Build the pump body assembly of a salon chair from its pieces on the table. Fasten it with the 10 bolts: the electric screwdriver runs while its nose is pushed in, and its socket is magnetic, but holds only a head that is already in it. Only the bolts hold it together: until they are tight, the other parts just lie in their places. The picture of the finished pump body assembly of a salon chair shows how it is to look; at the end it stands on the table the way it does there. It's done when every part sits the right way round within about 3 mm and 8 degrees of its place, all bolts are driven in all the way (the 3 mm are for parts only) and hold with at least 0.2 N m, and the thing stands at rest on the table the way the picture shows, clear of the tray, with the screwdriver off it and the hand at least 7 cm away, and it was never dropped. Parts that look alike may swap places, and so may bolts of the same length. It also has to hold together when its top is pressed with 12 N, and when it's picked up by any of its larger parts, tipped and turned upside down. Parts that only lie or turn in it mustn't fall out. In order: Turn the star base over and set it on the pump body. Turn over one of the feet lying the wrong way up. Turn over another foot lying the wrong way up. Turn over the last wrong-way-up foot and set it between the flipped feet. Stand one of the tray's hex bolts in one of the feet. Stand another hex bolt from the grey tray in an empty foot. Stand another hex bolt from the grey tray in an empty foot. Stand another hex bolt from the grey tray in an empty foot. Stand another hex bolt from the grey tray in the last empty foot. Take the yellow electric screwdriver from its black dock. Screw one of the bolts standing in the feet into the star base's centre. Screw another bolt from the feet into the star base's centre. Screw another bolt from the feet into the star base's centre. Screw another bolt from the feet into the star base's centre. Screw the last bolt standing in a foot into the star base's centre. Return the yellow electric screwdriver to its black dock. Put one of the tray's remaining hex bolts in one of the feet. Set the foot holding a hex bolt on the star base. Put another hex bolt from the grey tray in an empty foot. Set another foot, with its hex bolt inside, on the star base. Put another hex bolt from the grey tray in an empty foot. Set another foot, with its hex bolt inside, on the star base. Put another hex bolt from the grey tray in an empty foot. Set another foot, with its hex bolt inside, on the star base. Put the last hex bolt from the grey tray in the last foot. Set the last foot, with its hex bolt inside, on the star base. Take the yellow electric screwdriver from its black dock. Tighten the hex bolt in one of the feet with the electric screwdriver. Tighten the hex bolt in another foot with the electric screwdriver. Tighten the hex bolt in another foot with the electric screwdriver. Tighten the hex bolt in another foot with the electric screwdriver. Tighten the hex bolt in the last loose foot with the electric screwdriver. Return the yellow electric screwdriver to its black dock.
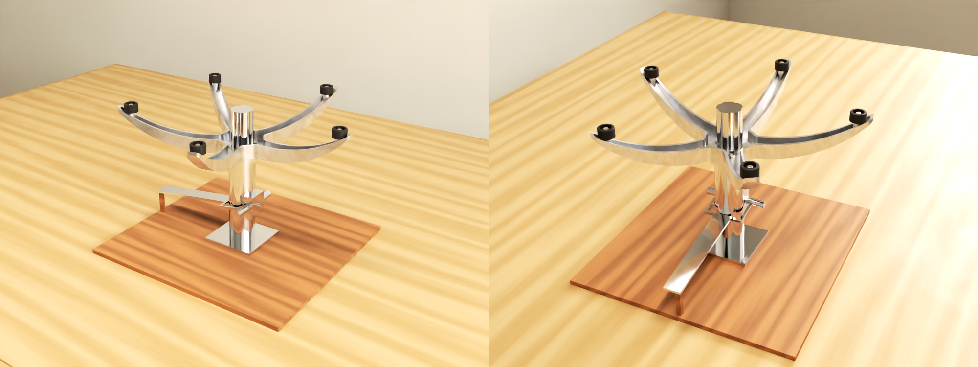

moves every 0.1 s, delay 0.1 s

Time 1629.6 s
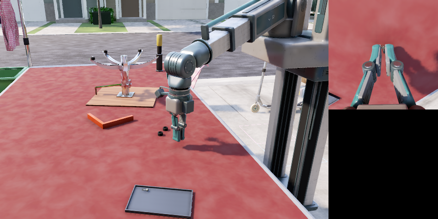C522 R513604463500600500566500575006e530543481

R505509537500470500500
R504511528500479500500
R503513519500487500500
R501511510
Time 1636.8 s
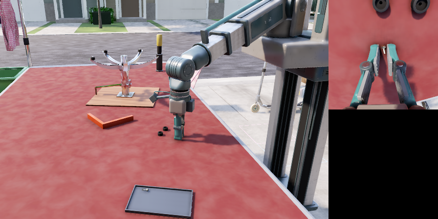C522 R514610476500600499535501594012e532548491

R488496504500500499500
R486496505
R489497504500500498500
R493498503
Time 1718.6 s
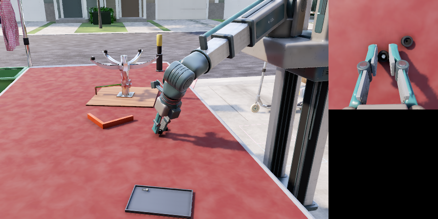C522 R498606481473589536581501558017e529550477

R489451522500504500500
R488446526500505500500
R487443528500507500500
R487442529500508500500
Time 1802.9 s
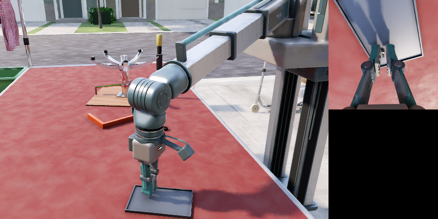C522 R493607396499600501453500412009e508547415

R500508500
R500507500
R500506500
R500504501
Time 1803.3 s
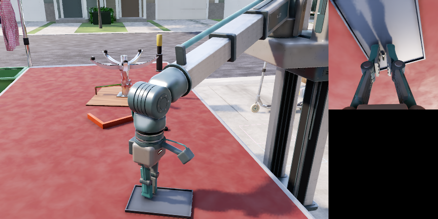C522 R493609396499600501453500412009e508549416

hold
R500501500500500500491
hold
hold
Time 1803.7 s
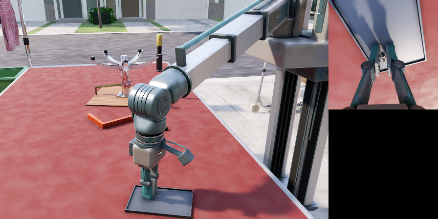C522 R493610396499600501453500412008e508550416

R500501500
hold
hold
hold
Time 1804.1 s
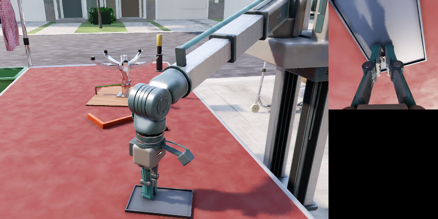C522 R493610396499600501453500412006e508550416

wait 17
R501497504500499501500
R502490511501497502500
R504486523503490505500
R506485535506482508500
R508489544509473510500
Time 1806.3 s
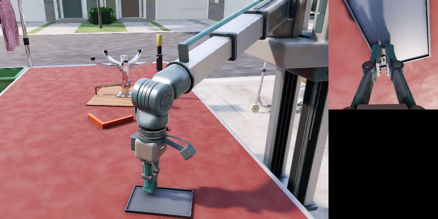C522 R494606402494600503461500408006e512547420

R509492548512468511500
R509494547515464511500
R508495545518463511500
R507495542520462511500
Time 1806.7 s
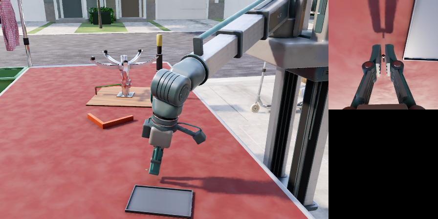C522 R497604417479597512497511401006e523546430

R506496540521462510500
R506496538522462509500
R507497537524463508500
R507498535525464507500
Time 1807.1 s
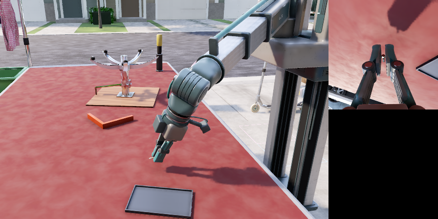C522 R499603429462590521534535413006e534548438

R506498534526465506500
R506497533528465505500
R506497533529466504500
R506497533530467504500
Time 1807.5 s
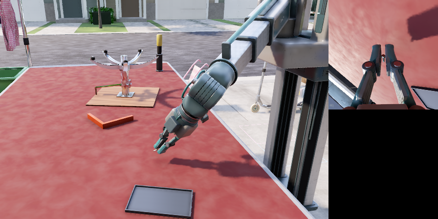C522 R501603439448581528557557441006e541551443

R506496532531468504500
R506497532533469503500
R506497532534470502500
R506497532535471502500
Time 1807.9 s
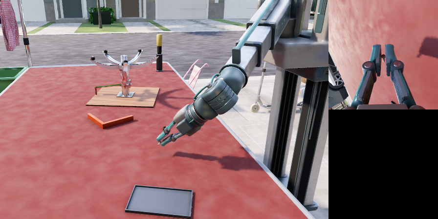C522 R503602449434568532567573486006e550556451

R506497533535473501500
R506497533536474501500
R506497534537475501500
R506497535538476500500
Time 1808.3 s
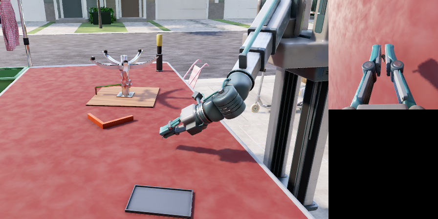C522 R505601460422553534563570535006e558562460

R506497536538478500500
R507498538538480499500
R507498539539481499500
R507498540538483499500
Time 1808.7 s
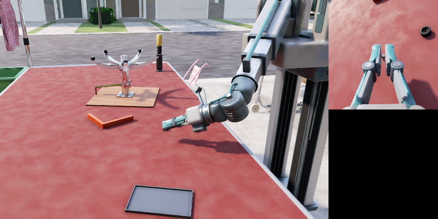C522 R506601472414539533549547574006e564567471

R506500542536485498500
R503503541531489498500
R500507538526493498500
R496511529518497498500
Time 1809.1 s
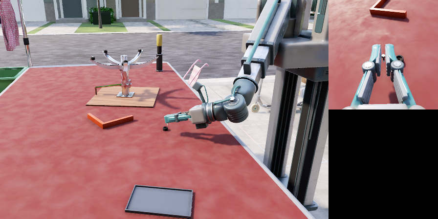C522 R508601485409527531536514592006e569572484

R493514518
R493512509
R495508503501500500500
hold
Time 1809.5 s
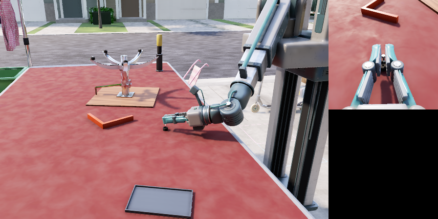C522 R506605491409524533534502594006e568577489

hold
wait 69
R501501500
R501502499
R501504499
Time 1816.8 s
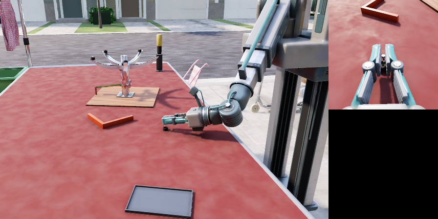C522 R506605491409524532534502594006e568578489

R501505498
R501504499
hold
hold
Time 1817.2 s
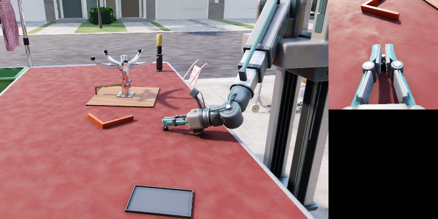C522 R506607490409524532534502594006e568579489

R500501501
hold
hold
R500500500
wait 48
R501499499
hold
hold
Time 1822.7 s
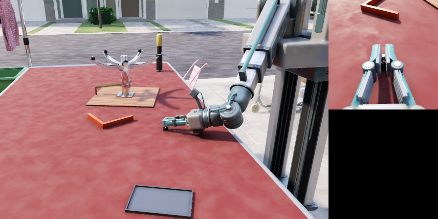C522 R506607490409524532534502594006e568579489

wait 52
R499501500
R498502500
hold
R498502500
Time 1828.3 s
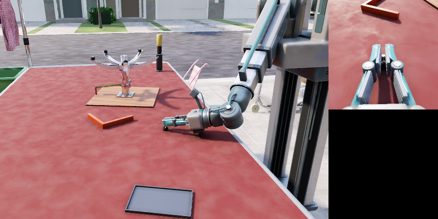C522 R506607490409524532534502594006e568580489

R499502500
hold
R500502500
R500503500
R500504500
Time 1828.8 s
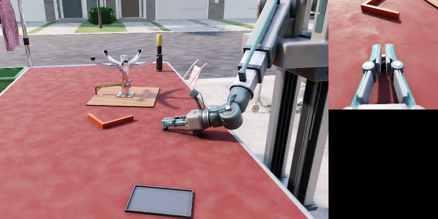C522 R506607490408524532534502594006e567580489

hold
R500500500
hold
hold
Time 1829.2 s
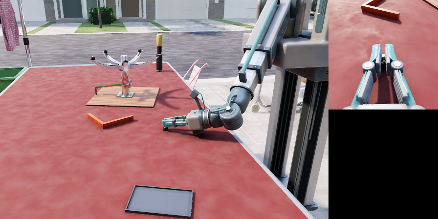C522 R506607490408523532534502594006e568580489

hold
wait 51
R500501500
R501502500
hold
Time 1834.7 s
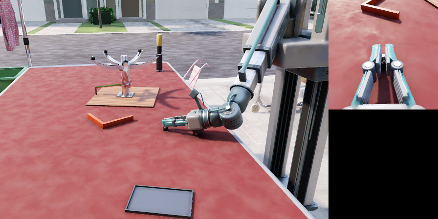C522 R506607490408524532534502594006e568580489

R500503499
R500504499
hold
R500500500500500500500
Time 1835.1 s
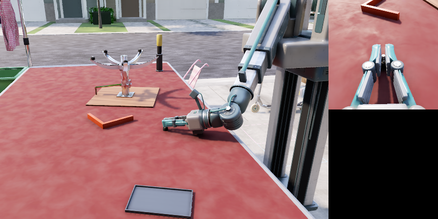C522 R506607490408523532534502594006e568580489

hold
hold
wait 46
R500500499499500499500
R500499499
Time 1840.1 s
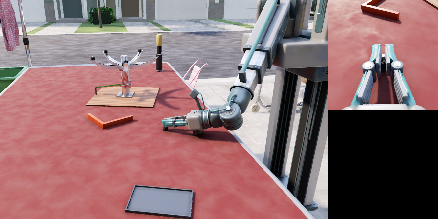C522 R506607490408523532534502594006e568580489

R501499499
R502499500
R502499500
hold
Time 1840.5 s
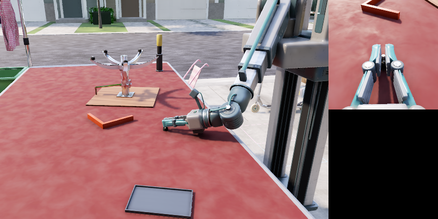C522 R506607490409524532534503594006e568579489

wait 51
R499501500
hold
R499502500
hold
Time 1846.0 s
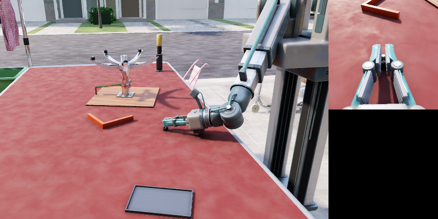C522 R506607490409524532534503594006e568579489

R499502500
hold
R499502500
R500502500
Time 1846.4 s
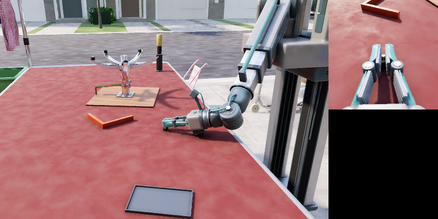C522 R506608490409524532534503594006e568580489

R500502500
R500502500
hold
hold
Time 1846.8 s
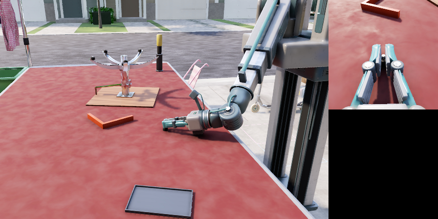C522 R506608490409524532534503594006e568580489

hold
hold
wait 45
R500500500500500500514
hold
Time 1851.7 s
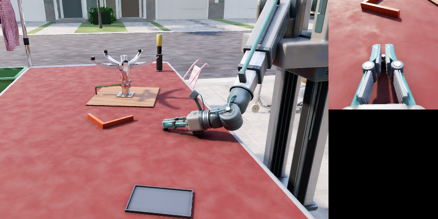C522 R506608490409524532534503594007e568581489

hold
hold
R500499500
R501497500
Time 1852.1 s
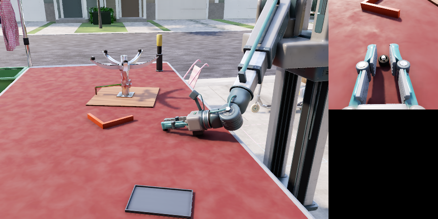C522 R506608490409524532534503594020e568581489

R504493499
R507489498
R507488498
hold
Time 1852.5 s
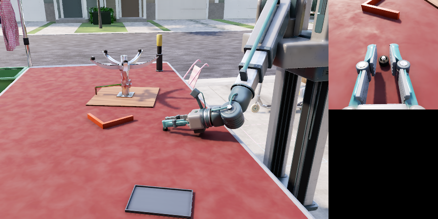C522 R507606490408524532534503594020e568579489

R502496500
hold
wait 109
R500499500
R500495500497503500500
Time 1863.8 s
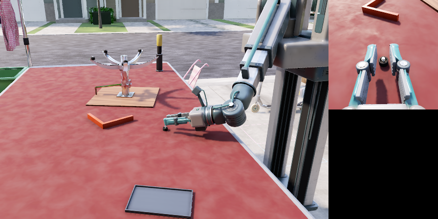C522 R508605490409524532534503594020e570577489

R499489500492507499512
R498487501483514498500
R498489502476521498500
R498494503472527498500
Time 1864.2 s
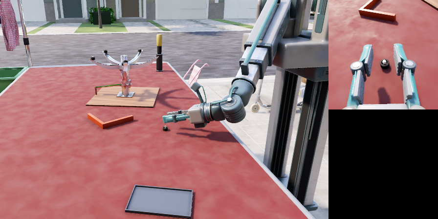C522 R508602490412529537542512590032e568574487

R498497502470531497500
R497499502470532497500
R497499502471533496500
R498500502473534496500
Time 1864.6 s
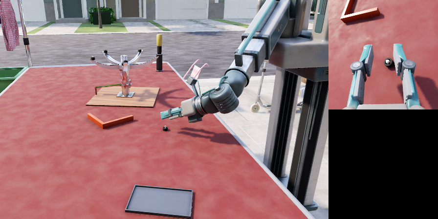C522 R507600490431549553572537559032e558562479

R498500502474535495500
R498501501475536495500
R498501501476536494500
R498501501478537493500
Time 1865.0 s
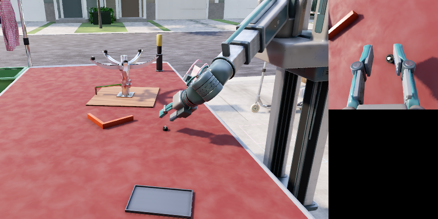C522 R506600491453566558588544521032e548556477

R498501501480537492500
R498500500481538491500
R498500500482538490500
R498500500484538488500
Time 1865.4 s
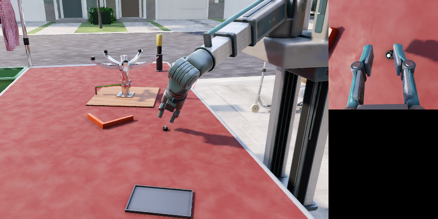C522 R505600491483582554590535475032e532549477

R497501500485538487500
R497502499486538486500
R497503499488537484500
R497506499490532485500
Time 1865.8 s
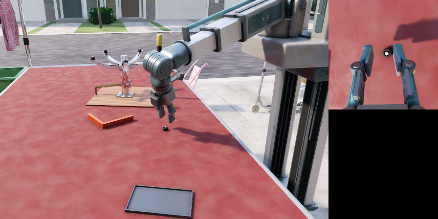C522 R504601491516590540574516435032e515545483

R497510499493524488500
R499509499496515492500
R500506500
hold
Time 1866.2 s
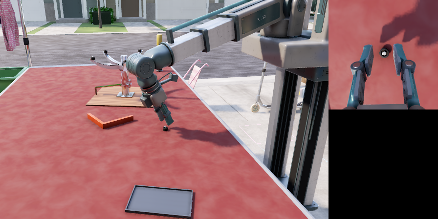C522 R502603491537589526556501417032e502548490

R500501500
hold
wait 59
R500504501
R501508501
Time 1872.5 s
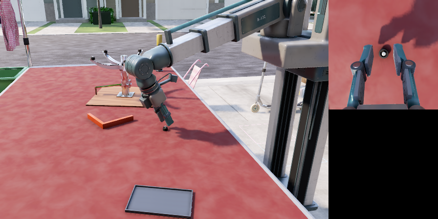C522 R502603491537589526555501417032e501548490

R501512501
R500512501
R500511500
R499509500
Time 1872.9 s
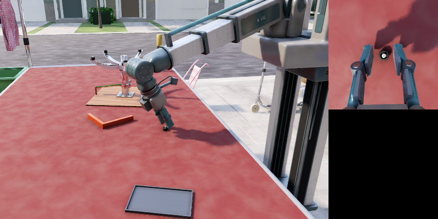C522 R503607491538589526555501417032e502551490

R500507500
R500505500
hold
hold
